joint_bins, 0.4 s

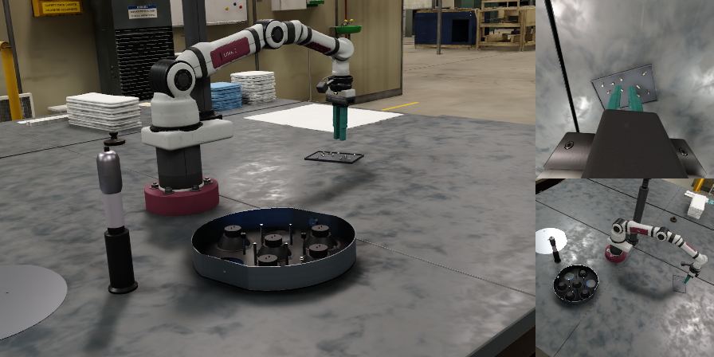R joints -91 69 39 -21 84 -22, -24 569 63, -5 1 -100, 100 -4 -5, 13. Camera 1169 -741 435, -73 63 -27, 66 75 -5

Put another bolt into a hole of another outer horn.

150 126 148 188 118 173 42
